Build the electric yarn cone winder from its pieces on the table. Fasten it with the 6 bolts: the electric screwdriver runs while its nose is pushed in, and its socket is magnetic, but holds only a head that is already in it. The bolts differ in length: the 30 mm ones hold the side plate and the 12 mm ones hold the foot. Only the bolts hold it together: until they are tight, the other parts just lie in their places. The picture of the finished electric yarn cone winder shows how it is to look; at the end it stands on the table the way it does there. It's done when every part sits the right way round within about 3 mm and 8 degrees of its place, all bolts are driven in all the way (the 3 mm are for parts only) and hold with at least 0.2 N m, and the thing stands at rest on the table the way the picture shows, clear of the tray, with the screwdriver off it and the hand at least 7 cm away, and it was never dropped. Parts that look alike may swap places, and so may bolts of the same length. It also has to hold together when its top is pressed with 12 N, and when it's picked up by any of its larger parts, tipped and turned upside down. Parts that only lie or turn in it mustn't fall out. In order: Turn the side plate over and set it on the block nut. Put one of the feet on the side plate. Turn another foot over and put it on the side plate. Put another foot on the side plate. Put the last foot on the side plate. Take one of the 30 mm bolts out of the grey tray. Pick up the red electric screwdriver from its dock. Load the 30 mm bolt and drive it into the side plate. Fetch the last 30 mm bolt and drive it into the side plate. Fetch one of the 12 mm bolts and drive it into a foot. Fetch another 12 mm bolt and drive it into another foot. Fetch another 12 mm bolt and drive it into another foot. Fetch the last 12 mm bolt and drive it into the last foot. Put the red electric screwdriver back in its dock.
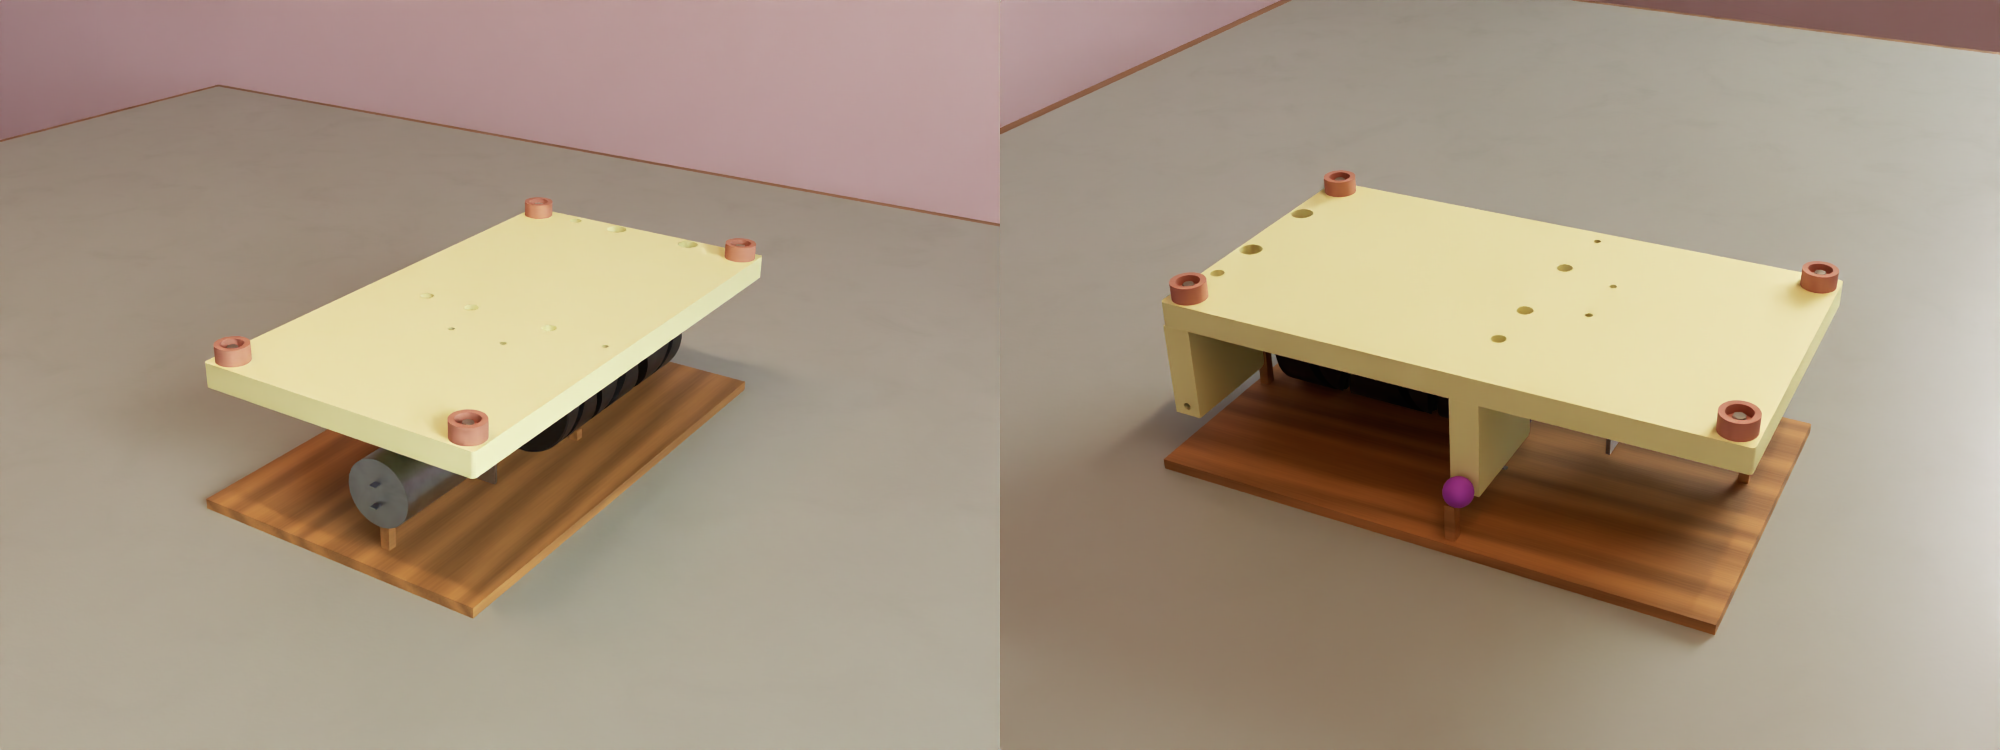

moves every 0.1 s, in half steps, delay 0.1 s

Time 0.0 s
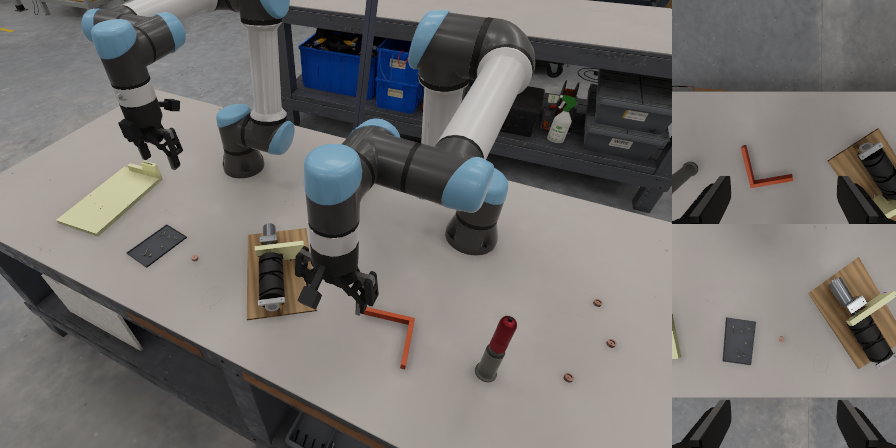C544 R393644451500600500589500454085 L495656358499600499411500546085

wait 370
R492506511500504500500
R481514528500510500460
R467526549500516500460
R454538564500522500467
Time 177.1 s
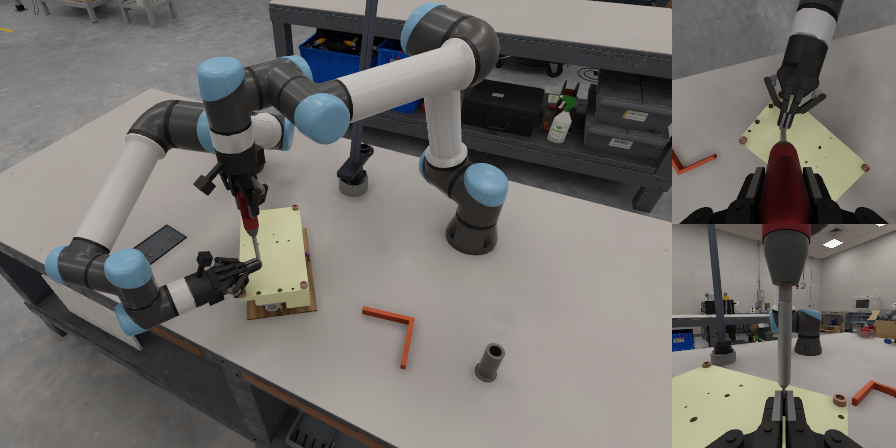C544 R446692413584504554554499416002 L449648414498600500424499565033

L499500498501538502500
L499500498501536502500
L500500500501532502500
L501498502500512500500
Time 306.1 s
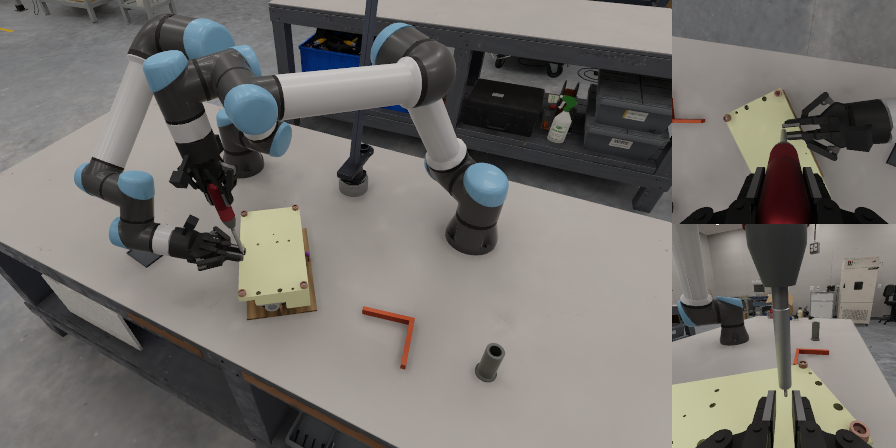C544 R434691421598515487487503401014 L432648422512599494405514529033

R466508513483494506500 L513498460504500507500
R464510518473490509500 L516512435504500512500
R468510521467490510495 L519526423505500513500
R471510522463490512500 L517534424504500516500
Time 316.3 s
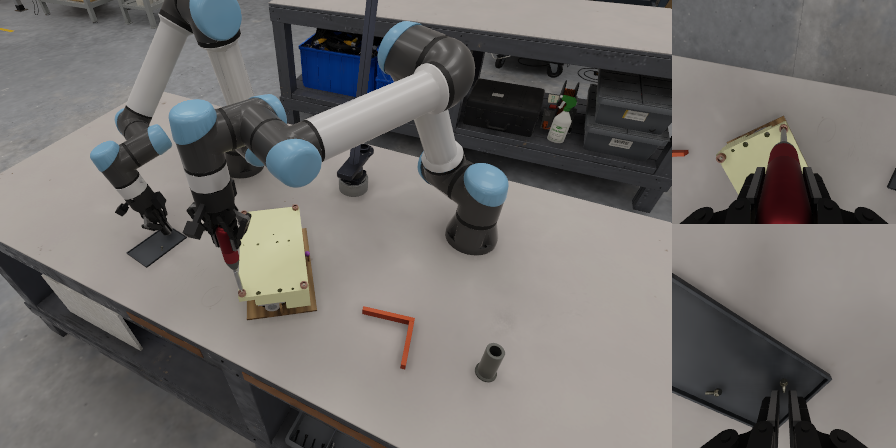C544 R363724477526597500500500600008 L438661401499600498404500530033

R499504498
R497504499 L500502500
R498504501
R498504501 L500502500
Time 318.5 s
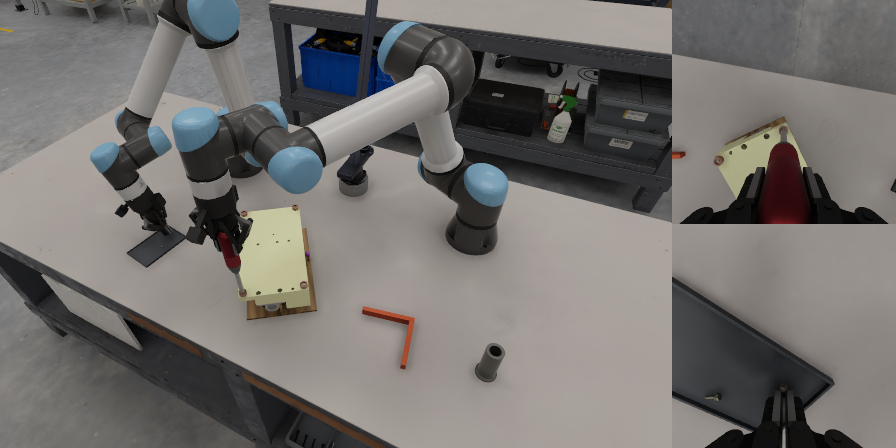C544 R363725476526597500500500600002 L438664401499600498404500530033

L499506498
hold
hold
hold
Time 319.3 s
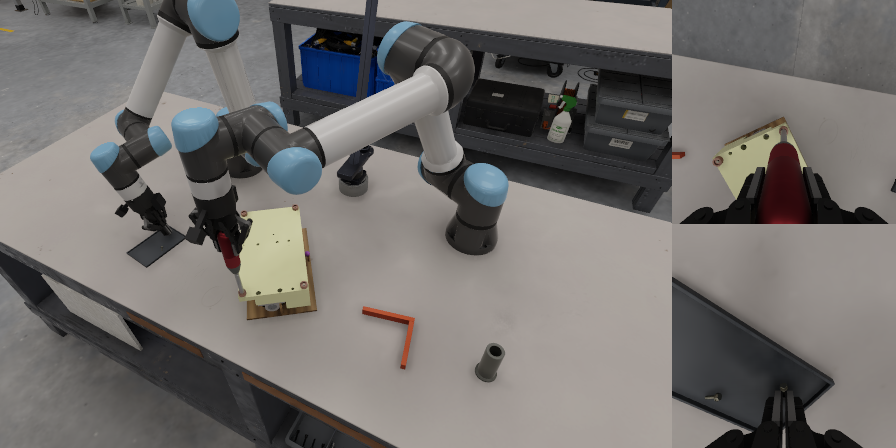C544 R363725476526597500500500600002 L437664401499600498404500530033

L498506501
L501506502
hold
hold
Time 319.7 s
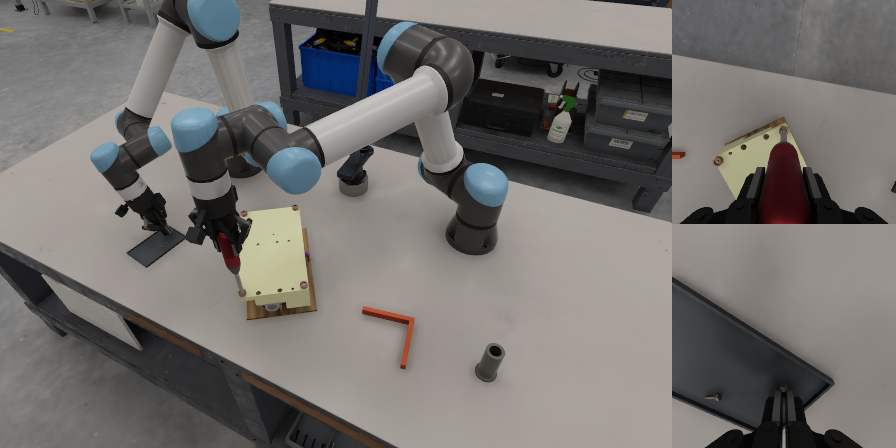C544 R363725476526597500500500600002 L437664401499600498404500530033

hold
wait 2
L500508500
hold
hold
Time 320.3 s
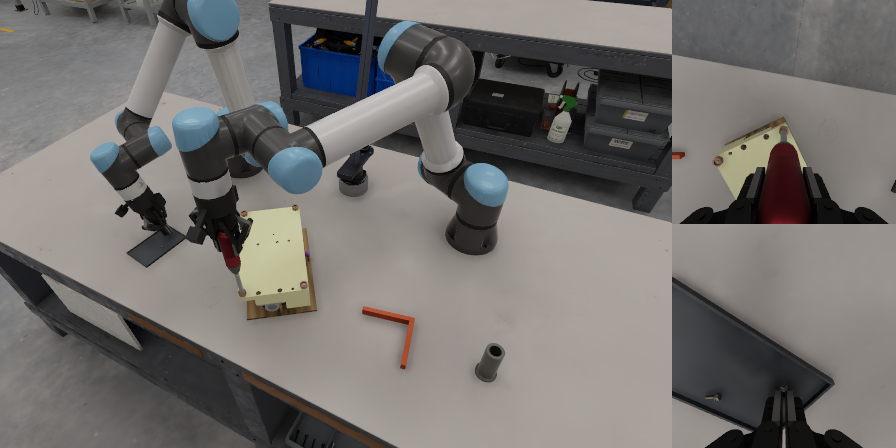C544 R363725476526597500500500600002 L438664401499600498404500530033

hold
hold
hold
hold
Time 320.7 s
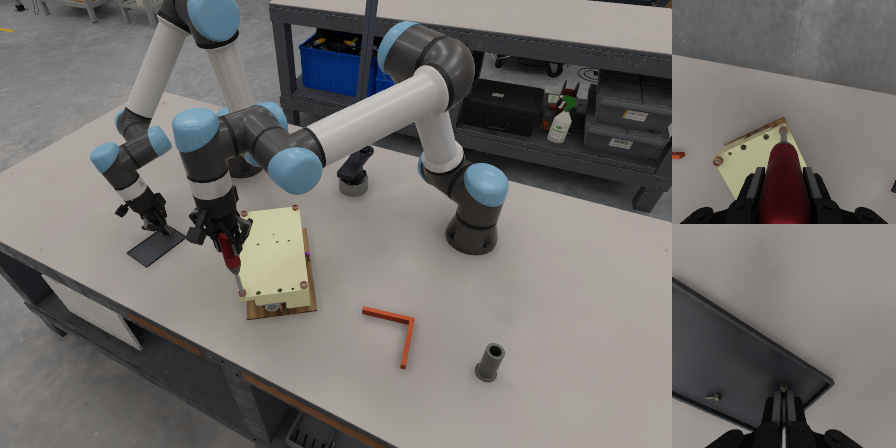C544 R363725476526597500500500600002 L438664401499600498404500530033

hold
hold
hold
hold
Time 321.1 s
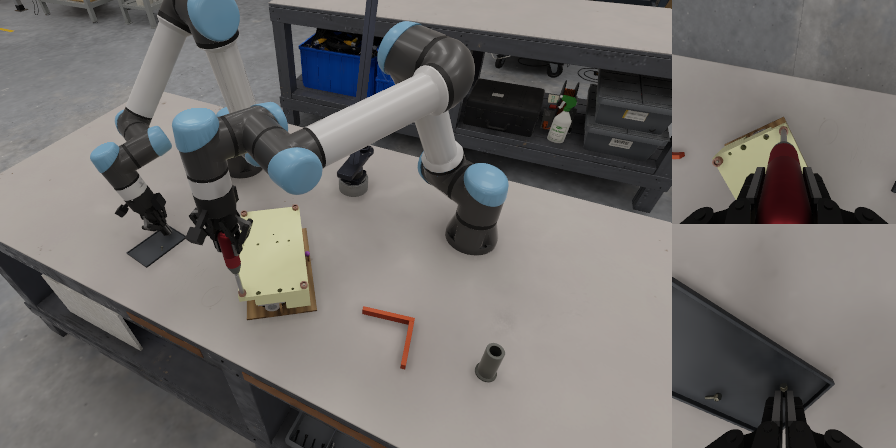C544 R363725476526597500500500600002 L438664401499600498404500530033

hold
hold
hold
hold
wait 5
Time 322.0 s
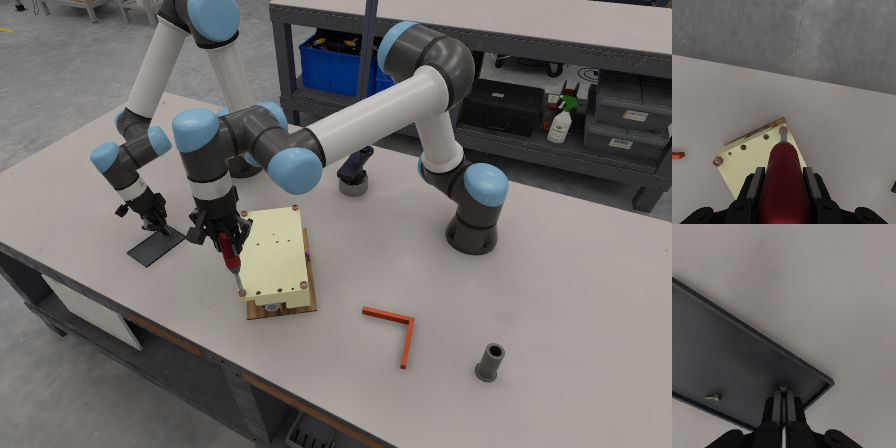C544 R363725476526597500500500600002 L438664401499600498404500530033

hold
hold
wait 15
R501504502
R504490498498498501500 L502506499
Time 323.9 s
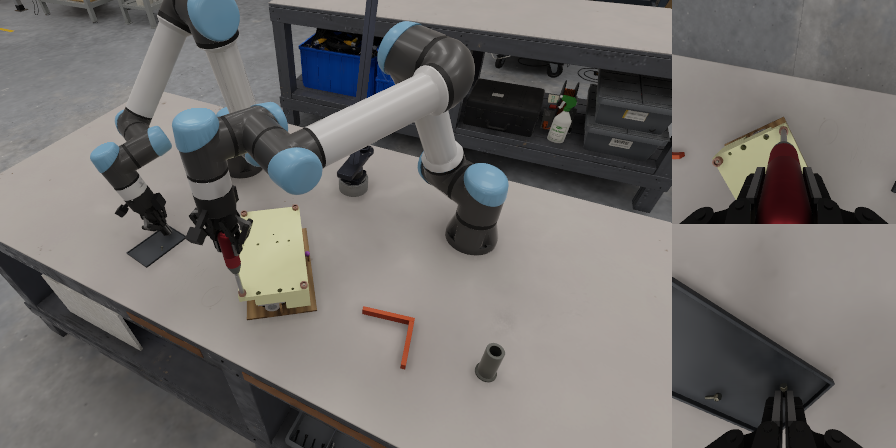C544 R363725476526597500500500600002 L438664401499600498404500530033

R511470494497498504500
R529452478493492513500
R550444463489486522500 L501506502
R565448455484484526500
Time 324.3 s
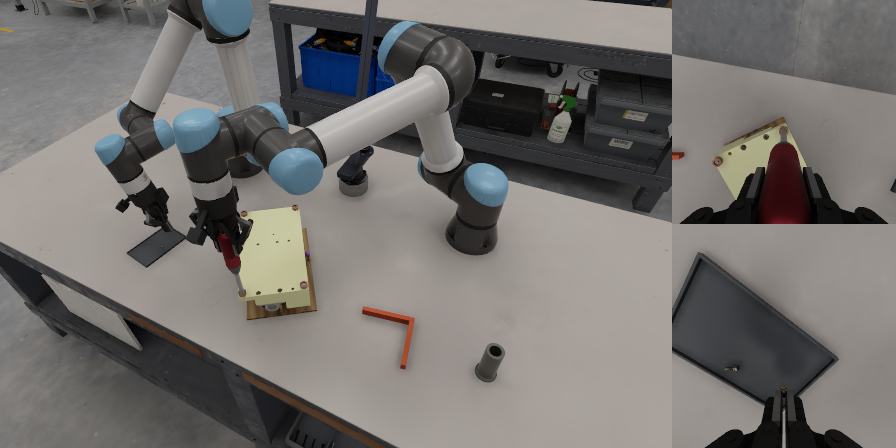C544 R366719474522598498497503600002 L438664401499600498404499530033

R566454454481484528500 L501506502500500500500
R565460455481482528500
R561462457481482528500 L500508500
R561466457481482528500
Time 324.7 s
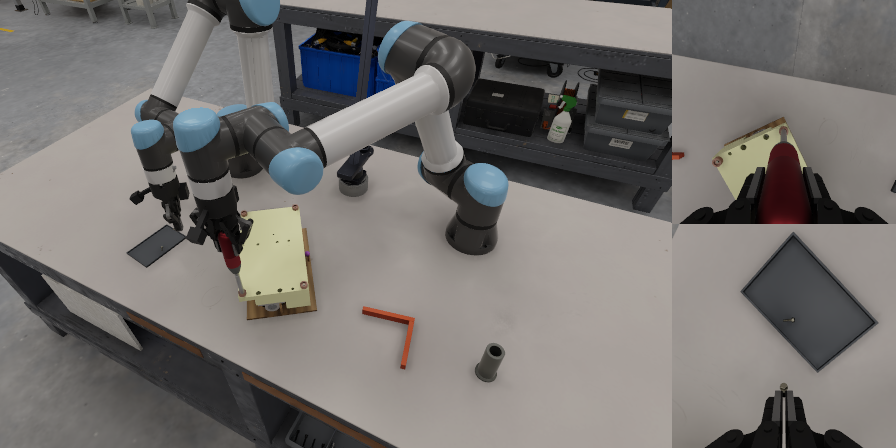C544 R382708463499599486481514597002 L438664401499600498404500530033

R560468455481482528500
R560474455481482528500
R558474456481482528500 L500508500
R558474459481482528500
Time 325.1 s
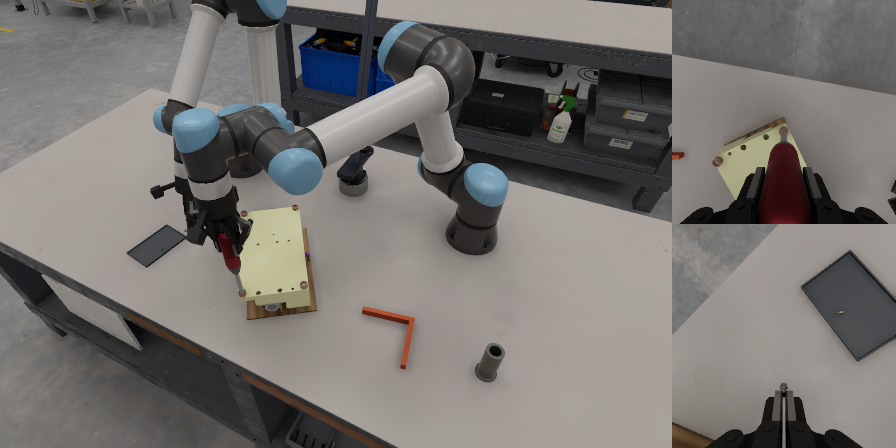C544 R395701454481594471464521591002 L438665401499600498404500530033

R554472461481482528500
R552470462481482528500
R557470462481482528500 L500508500
R559472461481482528500
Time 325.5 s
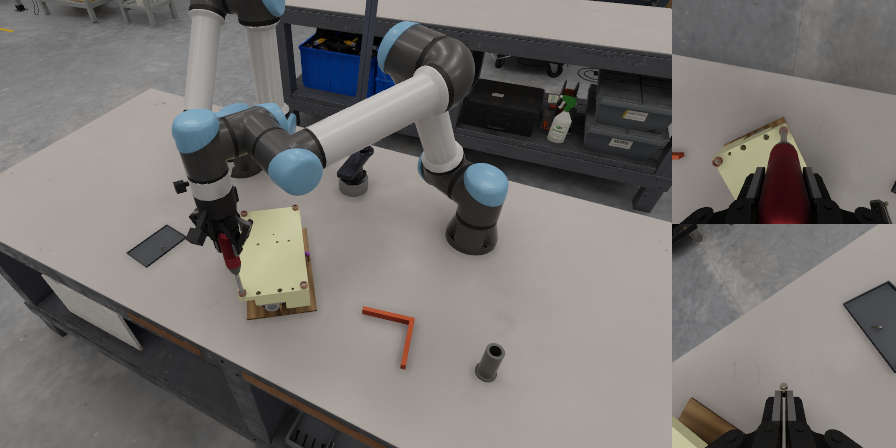C544 R407694445467583455448524582002 L438665401499600498404500530033

R559474461481482528500
R558474459481482528500
R557472457480482531500
R558470455480482531500
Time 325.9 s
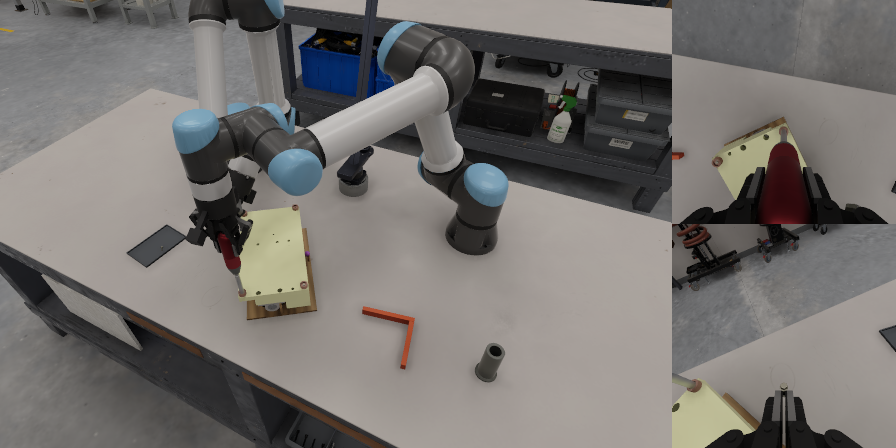C544 R420688437458568439433522571002 L438665401499600498404500530033

R561470453482482530500 L500508500
R566468453481482528500
R568466453479480529500
R567466452480482531500
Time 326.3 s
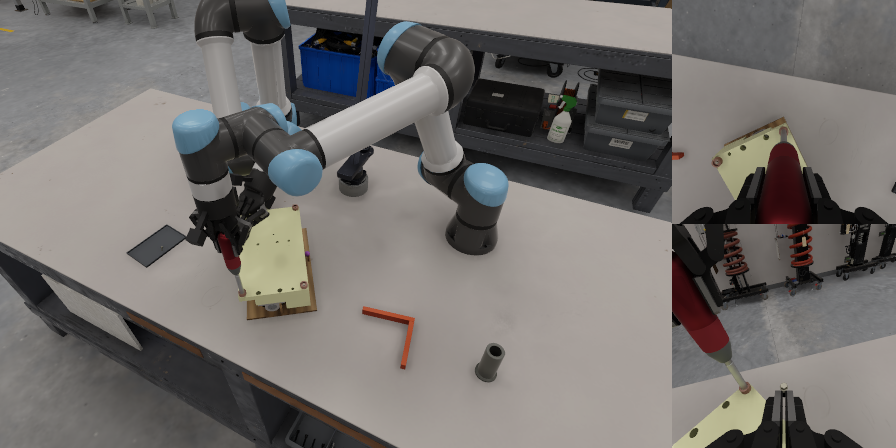C544 R434680427455549425420515558002 L438665401499600498404500530033

R569466451482482530500
R558472456485486523500
R542480467488490515500
R523490479493494508500
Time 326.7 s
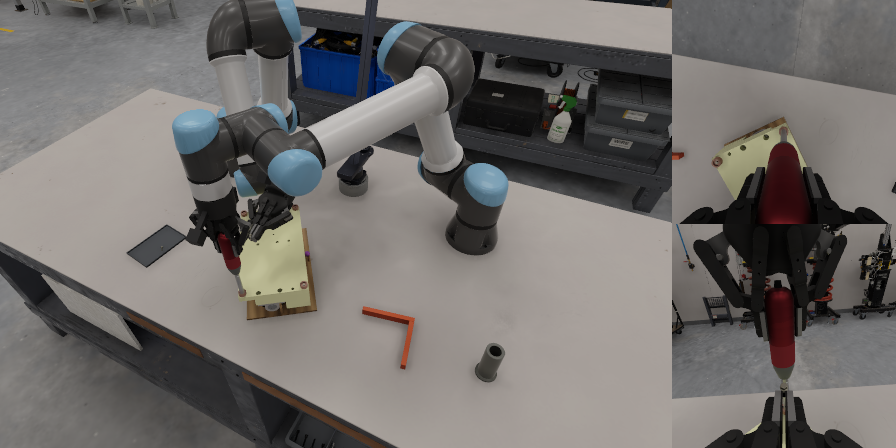C544 R447674419456533416413506549002 L438665401499600498404500530033

hold
hold
hold
hold
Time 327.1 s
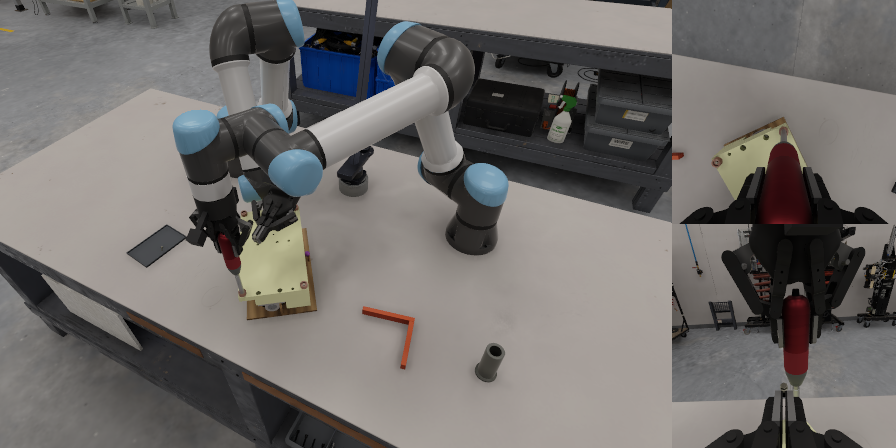C544 R450672417457528414411505546002 L438665401499600498404500529033

hold
hold
L500508500
hold
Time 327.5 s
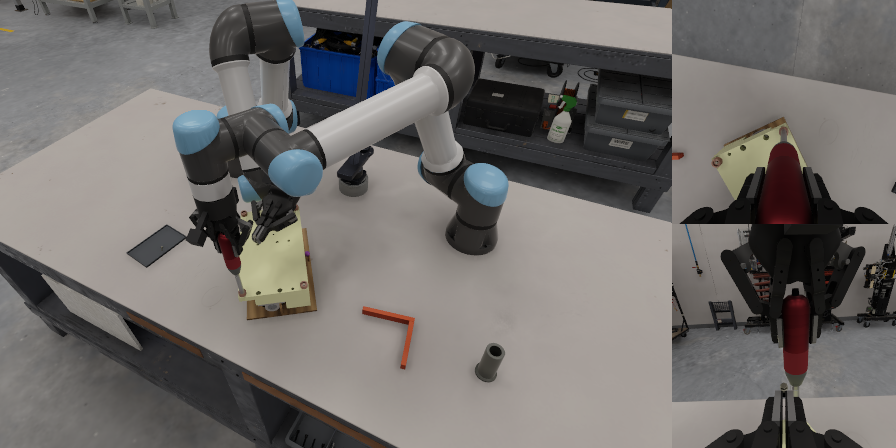C544 R450672417457528414411505546002 L438665401499600498404500530033

hold
hold
hold
hold
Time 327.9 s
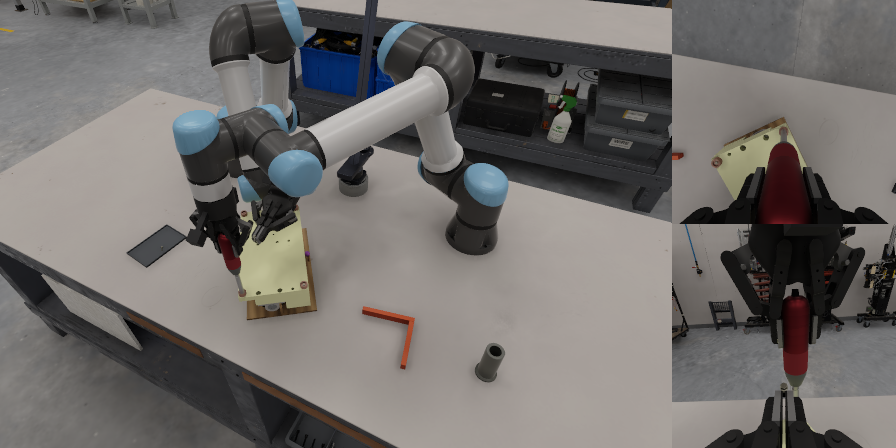C544 R450672417457528414411505546002 L438665401499600498404500530033

hold
hold
hold
hold
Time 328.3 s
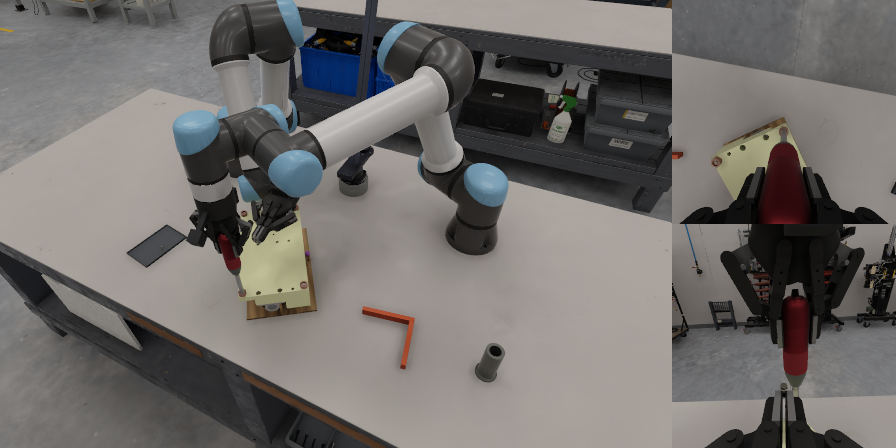C544 R450672417457528414411505546002 L438665401499600498404500529033

hold
hold
hold
L501508502
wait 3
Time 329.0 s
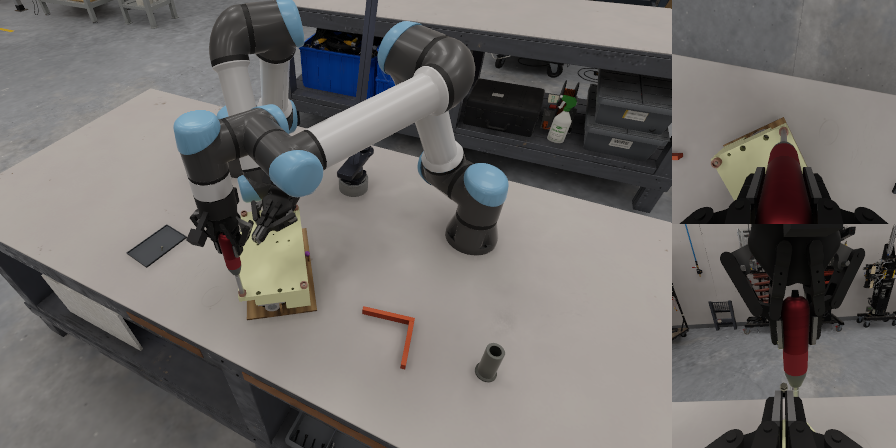C544 R450672417457528414411505546002 L438666401499600498404500529033

hold
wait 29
L500506500
L500496500
L500482500
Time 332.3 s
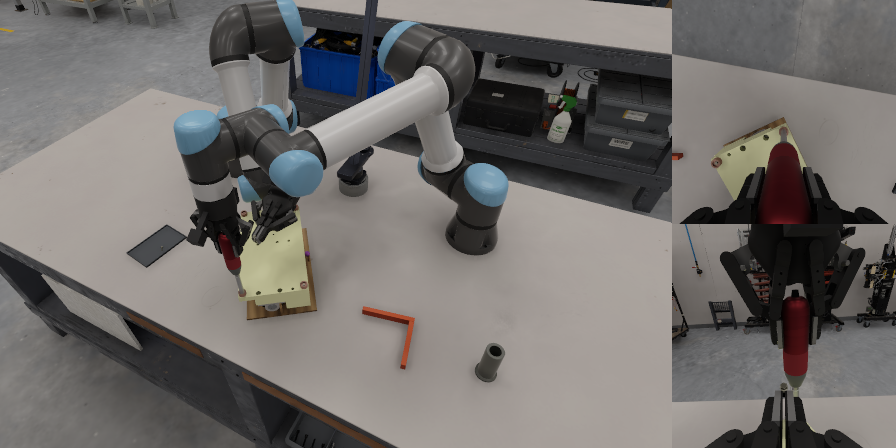C544 R450672417457528414411505546002 L438665401499600498404500530033

L502456504
L505422506502500499500
L510404511504500498500
L515402512505500497500
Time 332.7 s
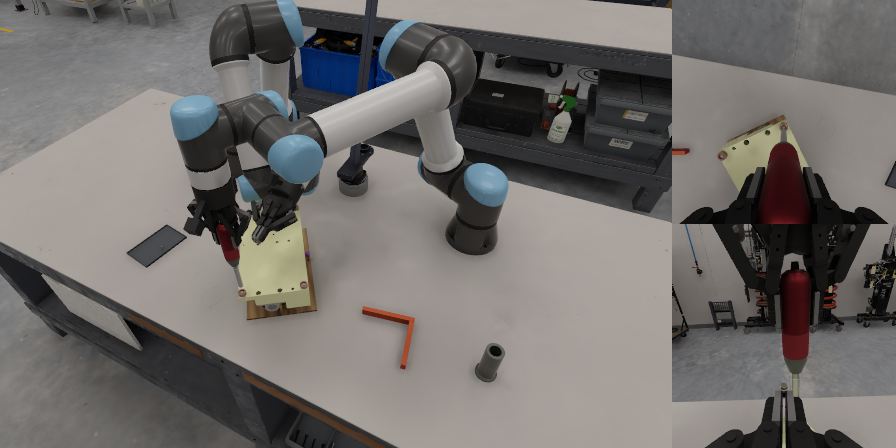C544 R450672417457528414411505546002 L438659401499600498404499530033

L516402514505500497500
L515404517507500496500
L518410522507500496500
L520420526505500497500
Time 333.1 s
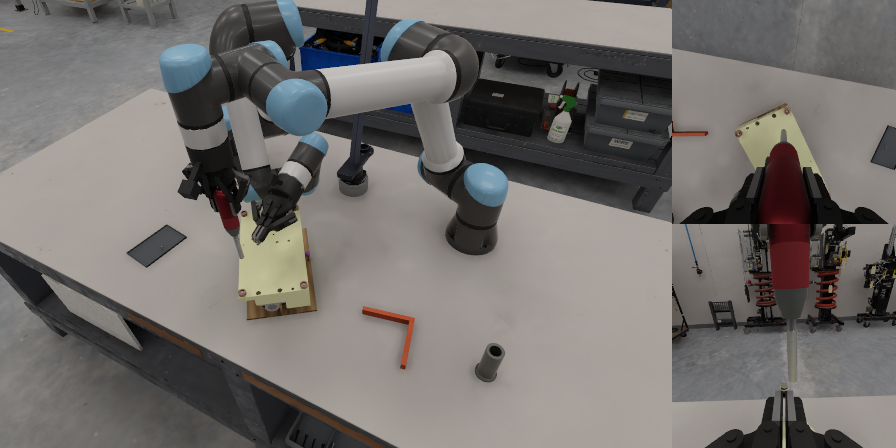C544 R450672417457528414411505546002 L441636405500600502404500530033

L520438526504500495500
L518460522
L514490513
L508510507
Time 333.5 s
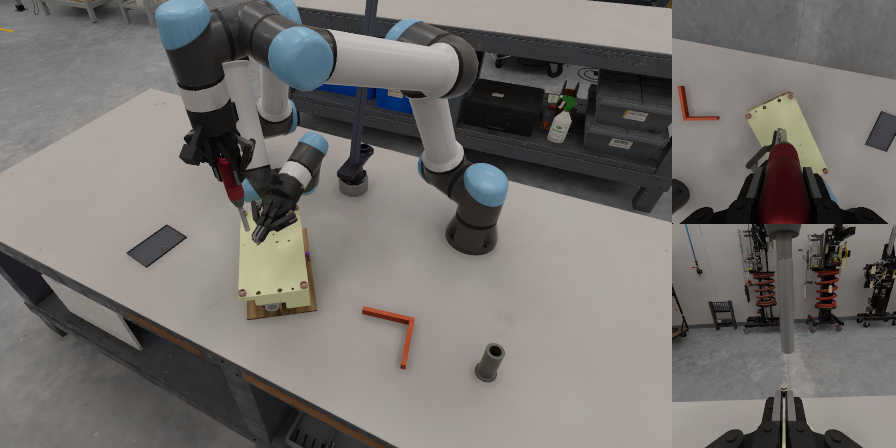C544 R450672417457528414411505546002 L446623410503600505404501530033

L504516503
hold
hold
hold
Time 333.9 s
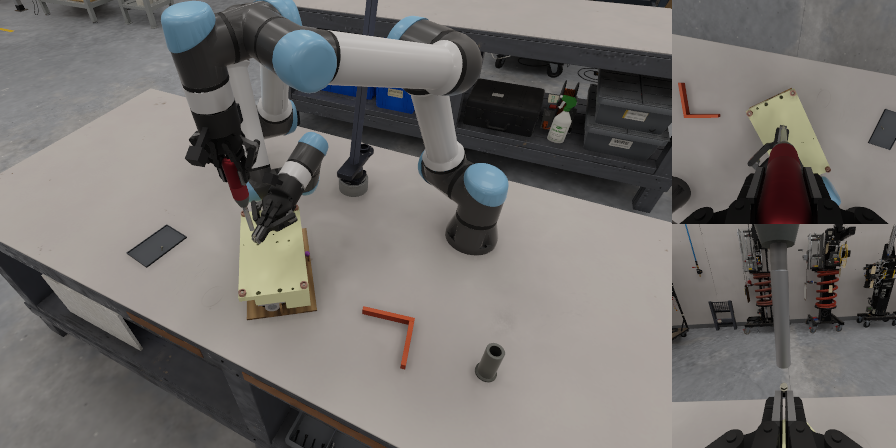C544 R450672417457528414411505546002 L447625411503600505404501530033

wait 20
L501502497
L503510496
L504516498
L501518502501500502500
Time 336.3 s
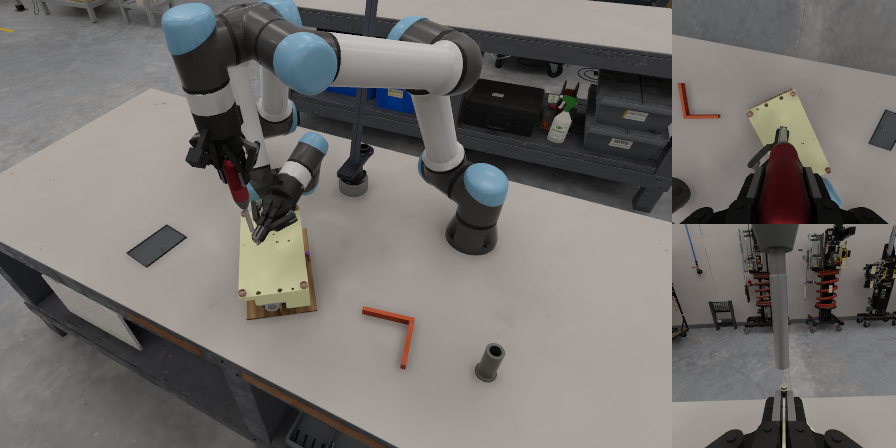C544 R450672417457528414411505546002 L447625411503600505404501530033

L499516503
R500498500 L500510500
hold
L500500500
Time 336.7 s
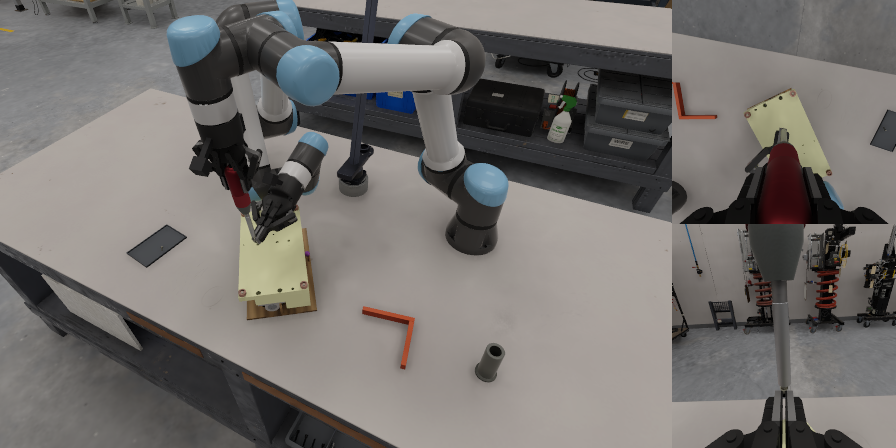C544 R450672417457528414411505546002 L447630411502600506404500529033

L501500502
L502500504
hold
L499500503
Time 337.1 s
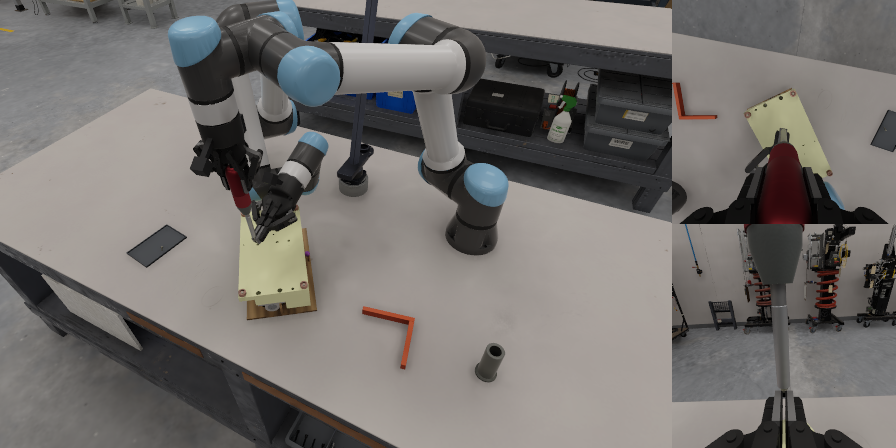C544 R450672417457529414411505546002 L447630411502600506404500529033

hold
L501500502
L502500504501508502500
L503500505501524502500
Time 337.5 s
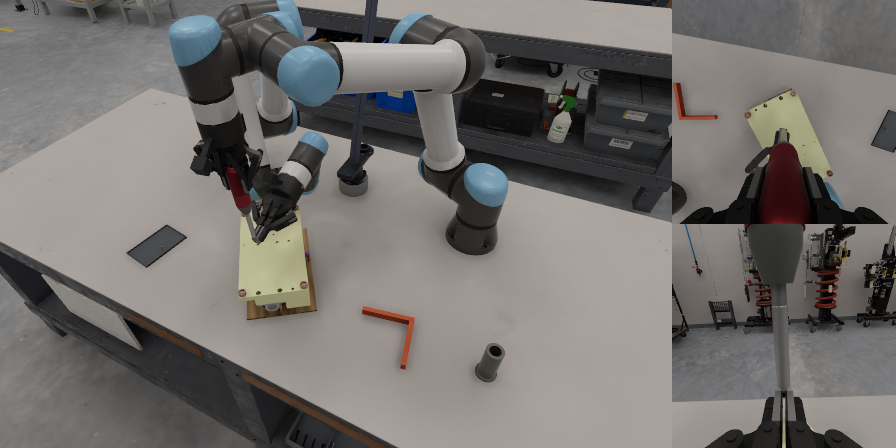C544 R450672417457529414411505546002 L447630411502600505404501530033

L503500505499534503500
L504500507499538503500
L504500507499538503500
L503500505501538502500
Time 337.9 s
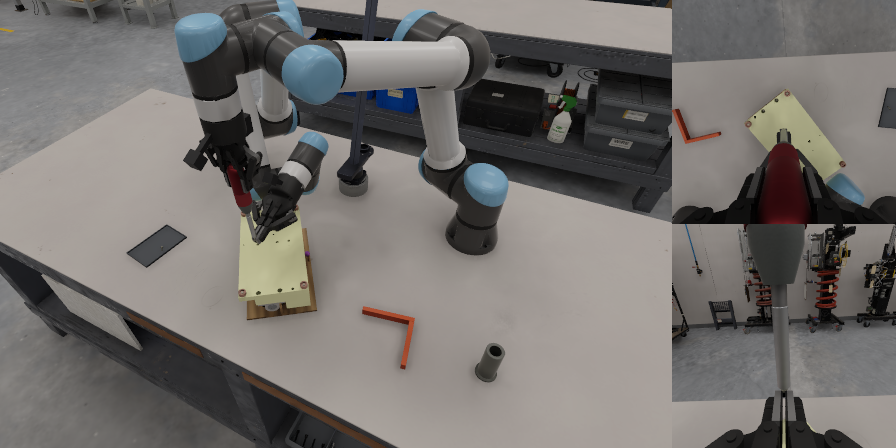C544 R450672417457529414411505546002 L448630413500600502416499554033

L502500504501538502500
L502500504501538502500
L504500503501538502500
L504498503500538500500
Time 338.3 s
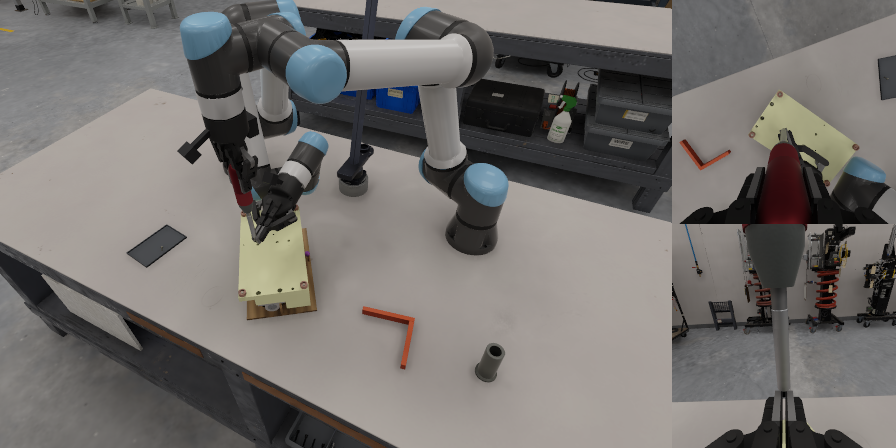C544 R450672417457529414411505546002 L448630413499600501434498576033

L502498504500538500500
L502498504500538500500
L504498503500538500500
L504498503500538500500
